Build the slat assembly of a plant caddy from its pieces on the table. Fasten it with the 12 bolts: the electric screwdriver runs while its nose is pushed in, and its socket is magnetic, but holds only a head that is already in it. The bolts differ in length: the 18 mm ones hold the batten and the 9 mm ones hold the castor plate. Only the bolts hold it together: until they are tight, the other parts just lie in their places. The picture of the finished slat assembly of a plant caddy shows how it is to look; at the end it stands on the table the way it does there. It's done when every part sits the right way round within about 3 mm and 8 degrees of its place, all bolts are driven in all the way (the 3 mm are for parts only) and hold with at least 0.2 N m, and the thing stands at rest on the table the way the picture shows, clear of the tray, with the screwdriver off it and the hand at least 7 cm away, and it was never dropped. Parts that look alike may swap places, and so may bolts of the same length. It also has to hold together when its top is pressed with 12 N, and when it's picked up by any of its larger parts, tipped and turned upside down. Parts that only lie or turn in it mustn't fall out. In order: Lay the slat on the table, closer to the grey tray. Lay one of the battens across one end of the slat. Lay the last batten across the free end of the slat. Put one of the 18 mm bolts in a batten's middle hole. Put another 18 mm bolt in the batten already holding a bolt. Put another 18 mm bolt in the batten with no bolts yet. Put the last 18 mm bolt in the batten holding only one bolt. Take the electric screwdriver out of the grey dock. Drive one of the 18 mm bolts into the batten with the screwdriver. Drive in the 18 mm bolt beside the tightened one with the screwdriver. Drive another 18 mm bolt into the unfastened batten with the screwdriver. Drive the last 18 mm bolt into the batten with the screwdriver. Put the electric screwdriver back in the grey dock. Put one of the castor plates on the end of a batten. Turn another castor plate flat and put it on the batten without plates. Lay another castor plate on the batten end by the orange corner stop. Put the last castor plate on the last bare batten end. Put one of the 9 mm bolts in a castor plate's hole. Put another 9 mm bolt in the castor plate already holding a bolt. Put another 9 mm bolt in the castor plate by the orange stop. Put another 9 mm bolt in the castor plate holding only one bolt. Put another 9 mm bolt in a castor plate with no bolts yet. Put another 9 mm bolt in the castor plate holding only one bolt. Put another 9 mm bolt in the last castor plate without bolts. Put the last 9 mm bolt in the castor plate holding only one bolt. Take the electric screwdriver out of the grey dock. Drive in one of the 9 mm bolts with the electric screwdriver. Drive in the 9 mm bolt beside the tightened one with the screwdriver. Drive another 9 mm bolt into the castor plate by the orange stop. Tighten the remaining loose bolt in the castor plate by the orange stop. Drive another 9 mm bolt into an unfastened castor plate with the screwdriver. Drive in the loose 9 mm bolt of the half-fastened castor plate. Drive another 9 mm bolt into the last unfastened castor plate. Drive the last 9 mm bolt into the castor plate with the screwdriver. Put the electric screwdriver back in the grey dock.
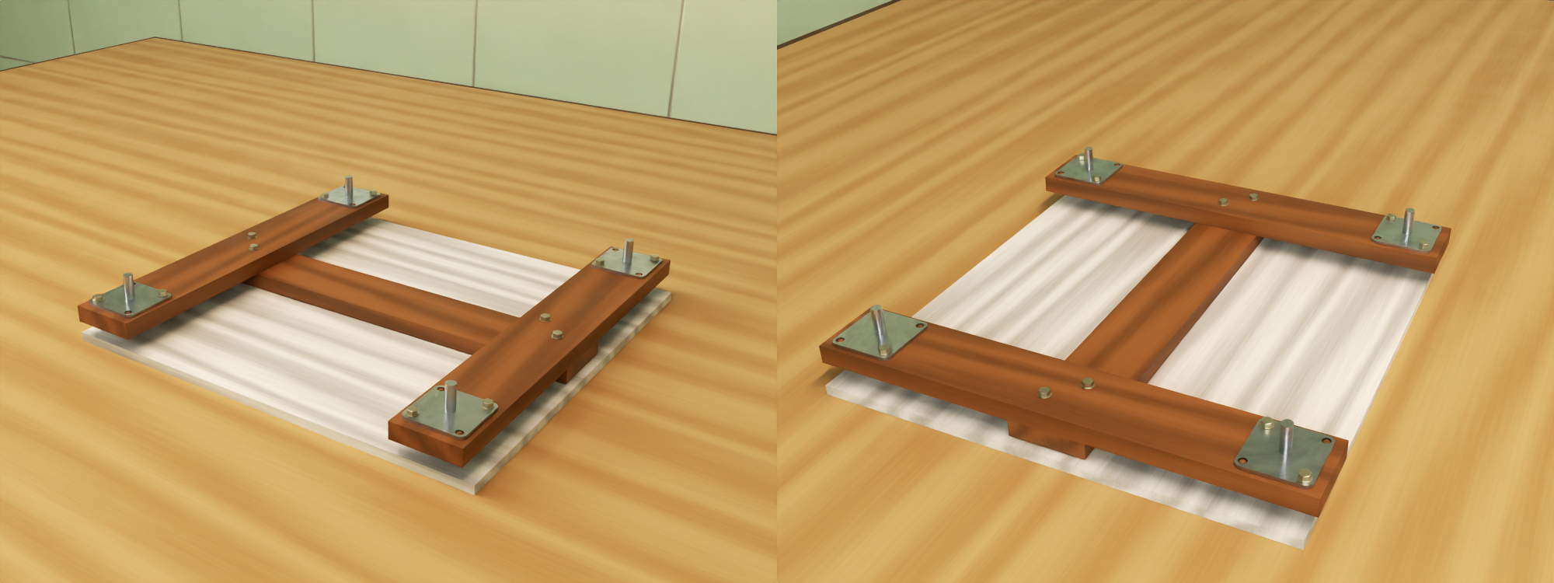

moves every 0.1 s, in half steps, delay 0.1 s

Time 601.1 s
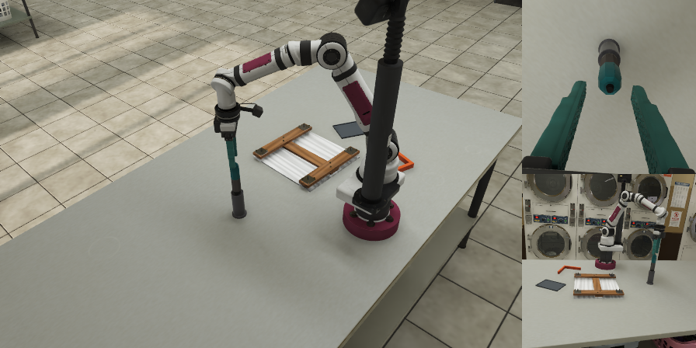C539 R471695504500600500498500400046

R502578501
R501582503
R501578503
R502568501
R503552499
